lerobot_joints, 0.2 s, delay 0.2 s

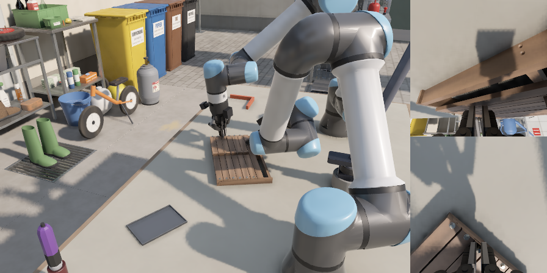R joints 22 20 112 125 97 42, 489 -140 813, -7 -17 -98, -33 -93 18, 5. L joints 60 35 121 194 121 34, 360 -110 811, 71 -20 -68, 26 97 -1, 8. Camera 72 1046 1454, 34 -82 -47, -93 -38 -2
{"right_j1.pos": 21.6, "right_j2.pos": 19.5, "right_j3.pos": 112.4, "right_j4.pos": 124.6, "right_j5.pos": 97.5, "right_j6.pos": 41.7, "right_grip.pos": 6, "left_j1.pos": 59.5, "left_j2.pos": 35.2, "left_j3.pos": 121.2, "left_j4.pos": 194.4, "left_j5.pos": 120.8, "left_j6.pos": 33.7, "left_grip.pos": 9}

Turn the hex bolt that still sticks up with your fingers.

{"right_j1.pos": 21.5, "right_j2.pos": 19.7, "right_j3.pos": 112.5, "right_j4.pos": 124.4, "right_j5.pos": 97.7, "right_j6.pos": 41.7, "right_grip.pos": 0, "left_j1.pos": 59.1, "left_j2.pos": 36.4, "left_j3.pos": 121.2, "left_j4.pos": 194.0, "left_j5.pos": 119.7, "left_j6.pos": 33.8, "left_grip.pos": 10}
